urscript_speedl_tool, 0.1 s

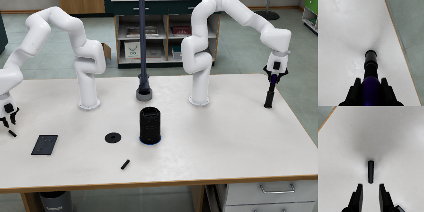R -763 1030 1396, 0 100 -1, 66 0 75, 28. L 652 928 1674, 0 100 0, 93 0 -37, 35. Camera 1119, 0 56 83, 100 0 0

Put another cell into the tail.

speedl(in_tool([0.000, 0.000, 0.010, 0.00, 0.00, 0.00]), a=5) # right
rq_move(175) # right
speedl(in_tool([0.000, 0.000, 0.000, 0.00, 0.00, 0.00]), a=5) # left
rq_move(255) # left
